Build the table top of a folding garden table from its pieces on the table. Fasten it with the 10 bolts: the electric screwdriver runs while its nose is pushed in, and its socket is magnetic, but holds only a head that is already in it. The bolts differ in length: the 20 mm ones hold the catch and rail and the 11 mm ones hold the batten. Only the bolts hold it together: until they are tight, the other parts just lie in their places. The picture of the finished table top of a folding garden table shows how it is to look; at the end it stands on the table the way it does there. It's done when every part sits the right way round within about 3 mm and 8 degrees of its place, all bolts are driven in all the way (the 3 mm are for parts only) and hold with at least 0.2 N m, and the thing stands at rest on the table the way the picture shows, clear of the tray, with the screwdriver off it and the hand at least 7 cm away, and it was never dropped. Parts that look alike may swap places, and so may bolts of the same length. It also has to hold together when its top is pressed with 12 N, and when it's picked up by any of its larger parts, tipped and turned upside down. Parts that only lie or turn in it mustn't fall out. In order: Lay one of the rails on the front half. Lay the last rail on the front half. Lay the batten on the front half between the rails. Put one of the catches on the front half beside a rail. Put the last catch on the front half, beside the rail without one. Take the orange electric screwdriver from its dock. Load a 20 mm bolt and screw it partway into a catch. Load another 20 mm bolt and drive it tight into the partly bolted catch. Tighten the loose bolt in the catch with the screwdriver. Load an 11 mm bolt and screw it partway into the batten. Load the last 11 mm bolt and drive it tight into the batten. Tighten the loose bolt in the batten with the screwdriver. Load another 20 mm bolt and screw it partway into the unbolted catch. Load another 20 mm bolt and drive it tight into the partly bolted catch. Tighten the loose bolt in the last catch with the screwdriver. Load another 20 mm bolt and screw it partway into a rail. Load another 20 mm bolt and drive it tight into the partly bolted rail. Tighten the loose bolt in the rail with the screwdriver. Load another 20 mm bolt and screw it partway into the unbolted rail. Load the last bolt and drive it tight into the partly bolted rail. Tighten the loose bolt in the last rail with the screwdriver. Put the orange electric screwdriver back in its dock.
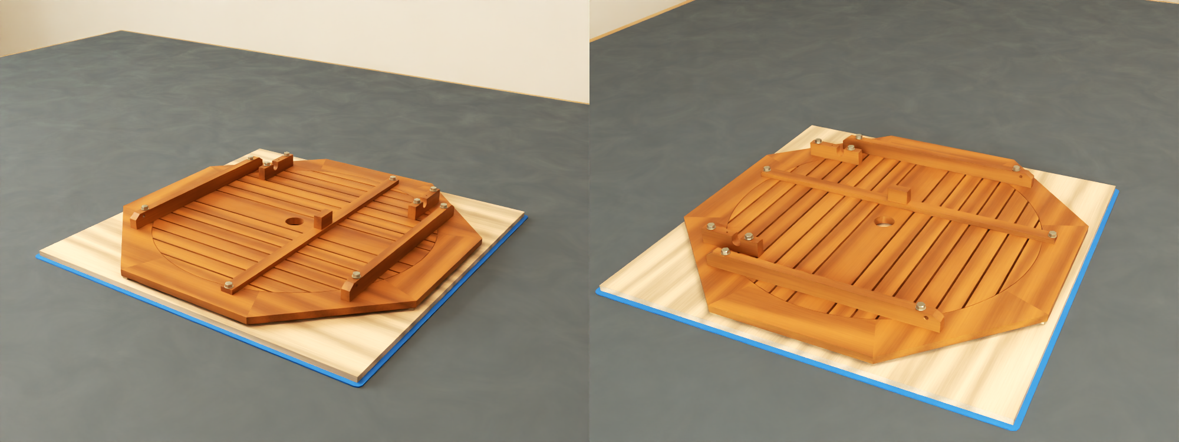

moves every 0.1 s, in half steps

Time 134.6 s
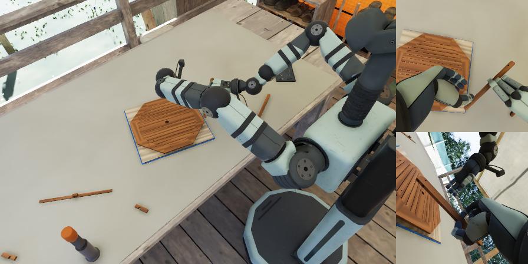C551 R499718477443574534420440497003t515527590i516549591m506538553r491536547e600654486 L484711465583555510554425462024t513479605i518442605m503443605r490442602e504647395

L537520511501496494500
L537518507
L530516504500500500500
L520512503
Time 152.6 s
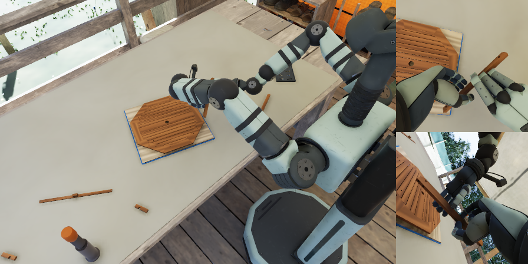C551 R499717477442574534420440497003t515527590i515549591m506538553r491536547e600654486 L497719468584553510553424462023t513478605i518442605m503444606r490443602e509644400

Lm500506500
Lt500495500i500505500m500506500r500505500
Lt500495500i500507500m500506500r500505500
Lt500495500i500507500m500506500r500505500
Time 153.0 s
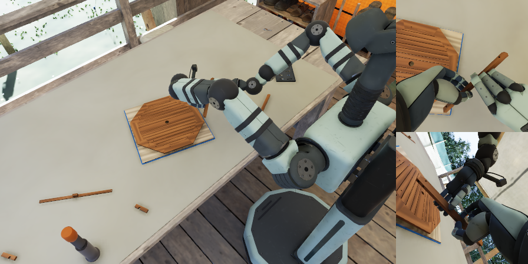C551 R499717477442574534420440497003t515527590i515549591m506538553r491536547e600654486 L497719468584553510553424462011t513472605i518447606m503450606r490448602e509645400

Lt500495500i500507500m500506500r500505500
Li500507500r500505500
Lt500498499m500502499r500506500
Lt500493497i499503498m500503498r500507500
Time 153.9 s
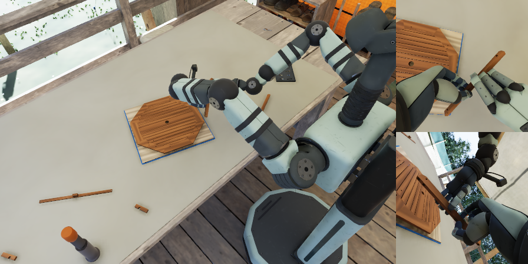C551 R499718477442574534420440497003t515527590i515549591m506538553r491536547e600654486 L497719468584553510553424462004t513471605i517454606m503455605r489457603e509645400

hold
Lr501503498
hold
hold
Lr501502499
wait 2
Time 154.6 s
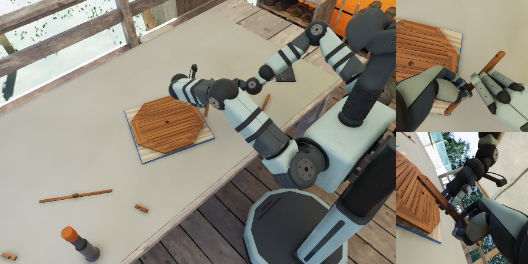C551 R499717477442574534420440497003t515527590i515549591m506538553r491536547e600654486 L497719468584553510553424462004t513471605i517454605m503455605r490457603e509645400

Li500502499r500502499
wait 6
Lm501500500
Lr501503499
hold
Lm499501500
Li500501500
hold
hold
Li500502499
hold
hold
Lr500503498
hold
hold
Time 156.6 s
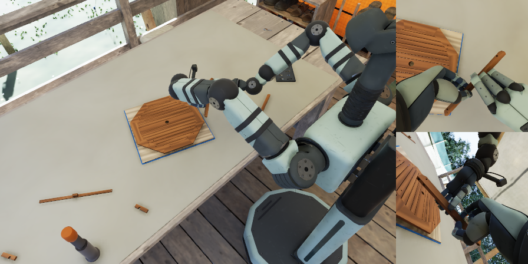C551 R499718477442574534420440497003t515527590i515549591m506538553r491536547e600654486 L497719468584553510553424462004t513471605i517454605m503454606r489456603e509645400

hold
Lr501502499
Rt500506498
hold
Lr500502499
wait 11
Lt499492497
hold
hold
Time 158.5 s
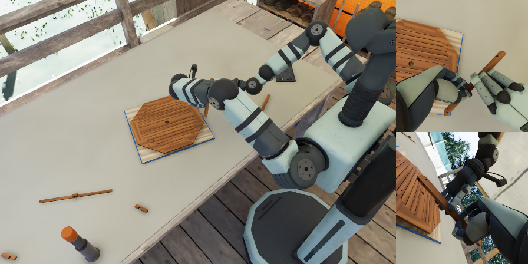C551 R499717477442574534420440497003t515528590i515549591m506538553r491536547e600654486 L497719468584553510553424462004t512471604i517454605m503454606r489456603e509645400

Lt500492498
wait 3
Lt500496499i500501500r500501499
Lt500499500i500501500m500501500r500501500
Lt500501500i500499500m500499500r500499500
hold
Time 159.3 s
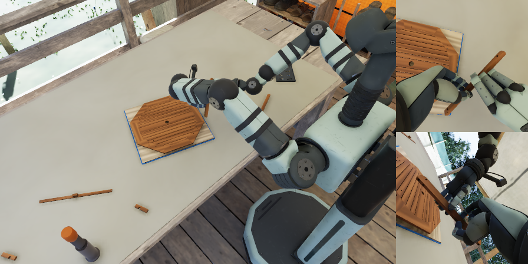C551 R499717477442574534420440497003t514528590i515549591m506538553r491536547e600654486 L497719468584553510553424462006t512472605i518453606m503454606r489455603e509645400

Lt500501500i500498500m500498500r500498500
Li500498500m500498500
Lt500504500i500495500m500495500r500496500
Lt500507500i500492500m500491500r500490499
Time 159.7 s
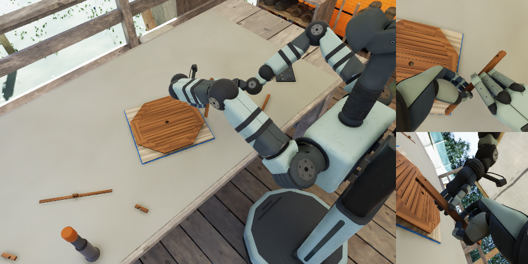C551 R499717477442574534420440497003t514528590i515549591m506538553r491536547e600654486 L497719468584553510553424462012t512474605i518449605m503450606r489452603e509645400

Lt500507499i500492500m500491499r501492499
Lt500504499r500492500
hold
hold
Lm501500500r500499500
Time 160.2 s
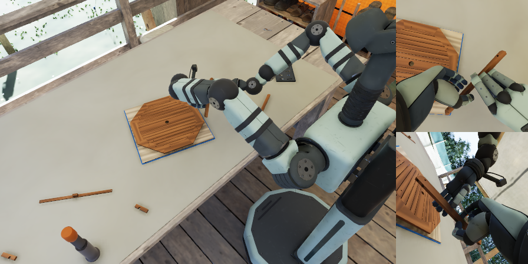C551 R499717477442574534420440497003t514528590i515549591m506538553r491536547e600654486 L497719468584553510553424462024t512479604i518443605m503442605r489442602e509645400

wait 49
L502498498
L502496498i500501500r500501500
L502496496502500500500t500497500i500504500m500504500r500504500
Lt500496500i500505500m500505500r500505500
L502498498t500496500i500506500m500505500r500505500
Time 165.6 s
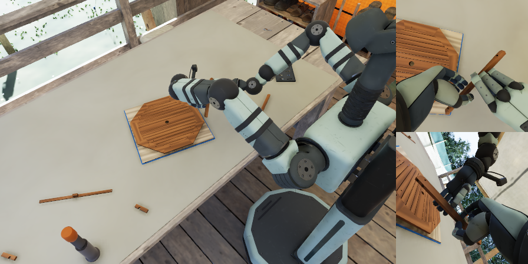C551 R499717477442574534420440497003t514528590i515549591m506538553r491536547e600654486 L497719468584553511553424462019t512477604i518446606m504445605r489445602e509644400

Lt500496500i500506500m500505500r500505500
Li500506500m500505500r500505500
Lt500497500i500506500m500505500r500505500
Lt500497500i500506500m500505500r500506500
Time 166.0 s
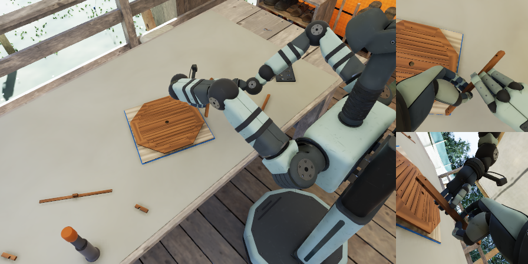C551 R499717477442574534420440497003t514528590i515549591m506538553r491536547e600654486 L497719468584553511553424462010t513474604i518452606m504451605r489450602e509644400

Lt500496500i500506499m500505500r500506500
Rt501506498 Lt500498500i500502499m500505500r500505500
Lt500497499i500504498m500500499r500506500
Lt501494498i499505498m500499499
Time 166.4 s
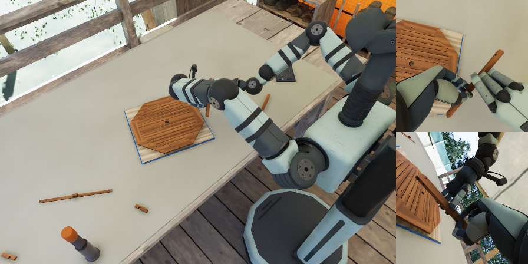C551 R499717477442574534420440497003t514528591i515549591m506538553r491536547e600654486 L497719468584553511553424462005t513473605i518455606m504456605r489458603e509644400

hold
Lt500493498i500506499m500501500
Lr501503499
hold
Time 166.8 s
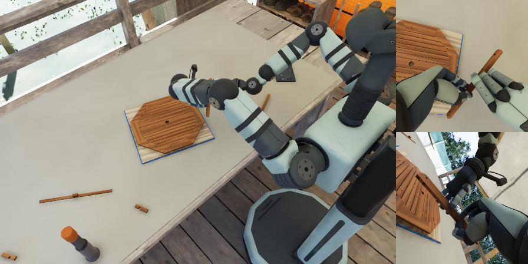C551 R499717477442574534420440497003t514528591i515549591m506538553r491536547e600654486 L497719468584553511553424462005t513473604i518456606m504455605r489459603e509644400

Li499505498
hold
hold
hold
Li500503499
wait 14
Lr500502499
hold
Rt502506497
hold
hold
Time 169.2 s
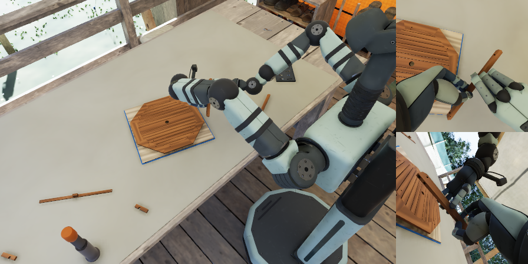C551 R499717477442574534420440497003t515528590i515549591m506538553r491536547e600654486 L497719468584553511553424462004t513474604i518457606m504456605r489461603e509644400

hold
hold
hold
hold
hold
Lr501502499
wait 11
Rt501506498
hold
hold
hold
hold
Lr501503498
hold
hold
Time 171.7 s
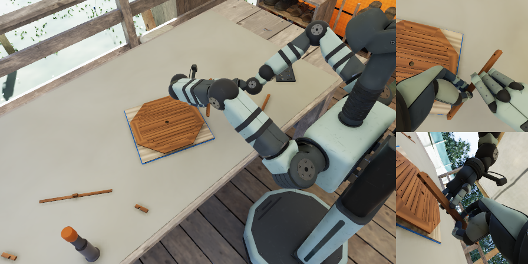C551 R499717477442574534420440497003t515528590i515548591m506538553r491536547e600654486 L497719468584553511553424462004t513474604i518457606m504456605r490461602e509644400

Lr500501499
hold
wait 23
Rt500504498i501496498
Rt500501499i500498499
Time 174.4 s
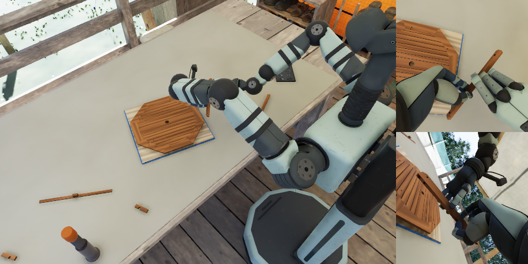C551 R499717477442574534420440497003t515527590i515548591m506538553r491536547e600654486 L497719468584553511553424462004t513474604i518457606m504456605r489460602e509644400

Rt500499500i500501500
hold
Ri500501500
Rt501499500i500501500
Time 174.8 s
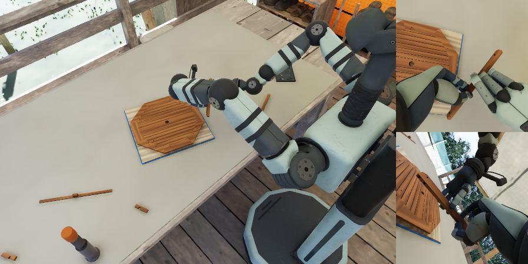C551 R499717477442574534420440497005t514526590i515550591m506538553r491536547e600654486 L497719468584553511553424462004t513474604i518457606m504456605r489460602e509644400

Rt500497500i499503500
Rt500493500i499508500m500499503r500499502 Lr500501500
Rt499492500i499509500m500500505r500499504
Rt499495500m500500505r500499504
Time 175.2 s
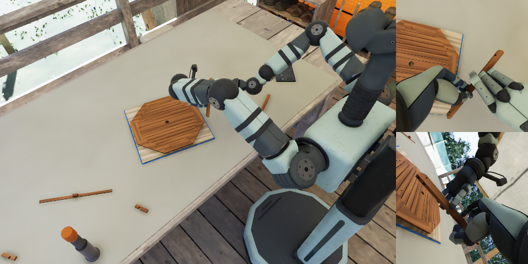C551 R499717477442574534420440497016t514519590i514558591m506537556r491535550e600654486 L497719468584553511553424462004t513473604i518457606m504456605r489460603e509644400

Rt500499500m500500505r500499505 Lr501502499
Rt500501500m500499504r500499504 Lr501503499
Rm500499504r500499504
R506494497 Lr500502499
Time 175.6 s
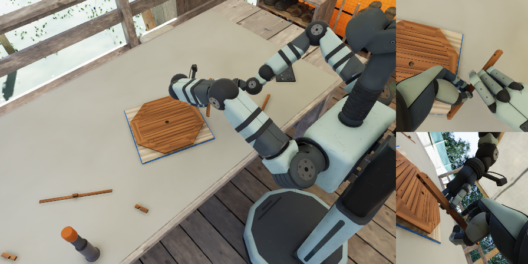C551 R499717477442574534420440497016t514519590i514560591m506536562r492534555e600654486 L497719468584553511553424462004t513474604i518457606m504456605r489461603e509644400

R511486493
R520476488
R528468483
R532464484
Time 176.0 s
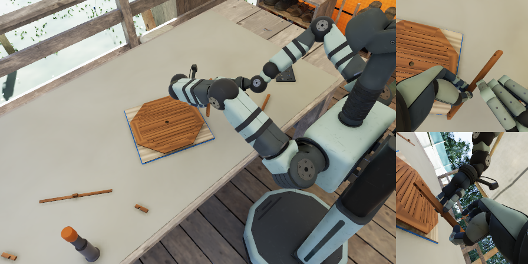C551 R503712475442574534420440497016t514519590i514560591m506536562r492534555e604651487 L497719468584553511553424462004t513474604i518457606m504456605r489460602e509644400

R530464484 Lr501502499
R522470487
R513480492
hold
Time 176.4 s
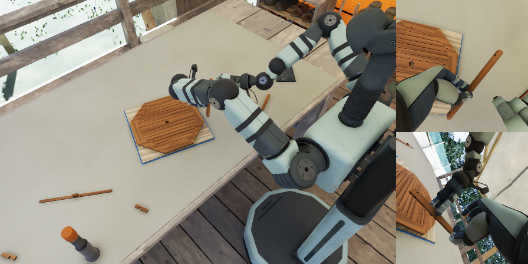C551 R507707473442574534420439497016t514519590i514560591m506536562r492534555e608646486 L497719468584553511553424462004t513474604i518457606m504456605r489460603e509644400

hold
hold
hold
hold
R502498498
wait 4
B500501497
B499504488
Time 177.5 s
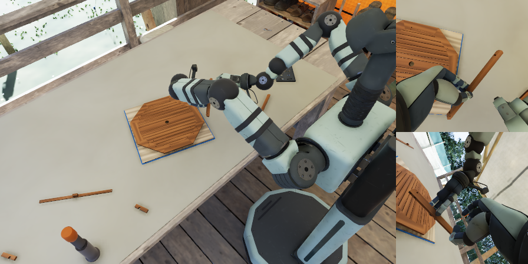C551 R507707473442574534420440497016t514519590i514560591m506536562r492534555e608646486 L497719468584553511553424461004t513474604i518457606m504456605r489460603e509644400

B498508474
B497513459
B496517447
B495521438
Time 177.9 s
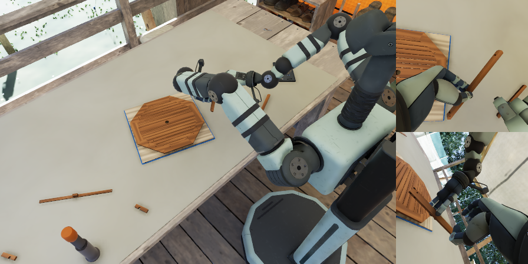C551 R514707478446574539420440505016t514519590i514560591m506536562r492534555e617646481 L503719475585553503549424457004t513474604i518457606m504456605r489460603e509644407

B495523431
B495524427
B495523427
B495522431
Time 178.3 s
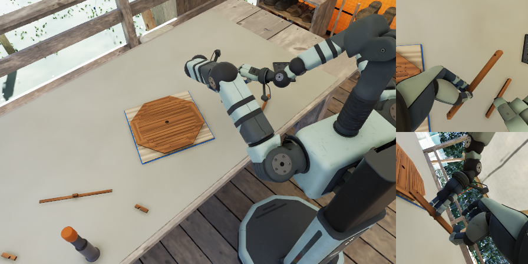C551 R532707489456574551424440523016t514519590i514560591m506536562r492534555e632646470 L521719488583553483538424447004t513474604i518457606m504456605r489460602e511644420

B496521437
B496518446
B497514457
B498509471
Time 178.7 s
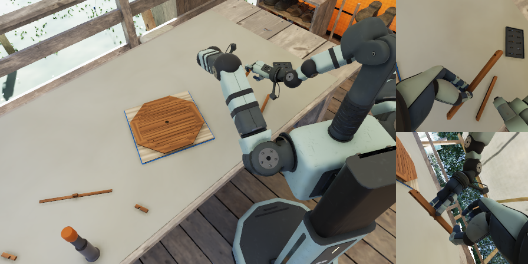C551 R546707494465574557429440535016t514519590i514560591m506536562r492534555e642646458 L535719495579553470528424441004t513474604i518457606m504456605r489460602e514644430

Lr500501499 B499504486
hold
hold
hold
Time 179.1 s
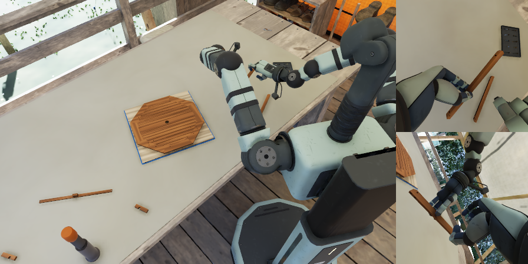C551 R549707495467574558430440537016t514519590i514560591m506536562r492534555e643646457 L538719496578553468527424440004t513473604i518457606m504456605r489460602e515644431

hold
hold
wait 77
Lr500501500
hold
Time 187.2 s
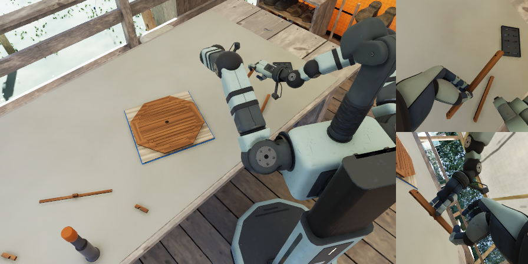C551 R549707495467574558429440537016t514519590i514560591m506536562r492534555e643646457 L537719496578553468527424440004t513473604i518457606m504456605r489460602e515644431

hold
Lr501502499
hold
hold
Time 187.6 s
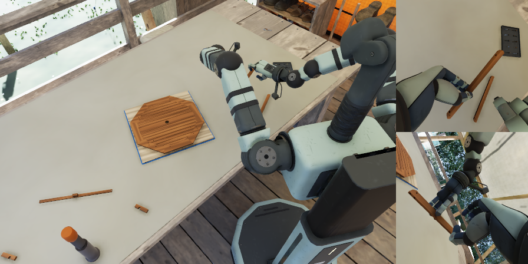C551 R549707495467574558429440537016t514519590i514560591m506536562r492534555e643646457 L537719496578553468527424440004t513473604i518457606m504456605r489460603e515644431

hold
Lr500501499
hold
hold
hold
